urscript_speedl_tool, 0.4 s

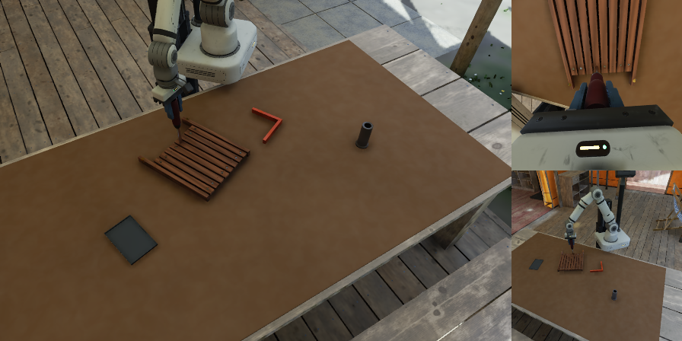R -264 906 969, 0 100 1, -55 1 -84, 34. Base. Camera 1849, 0 78 62, 100 -1 0

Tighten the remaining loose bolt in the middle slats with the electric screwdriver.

speedl(in_tool([-0.001, -0.002, 0.004, 0.00, 0.00, 0.00]), a=5)
rq_move(255)
set_base([0.000, 0.000, 0.000])
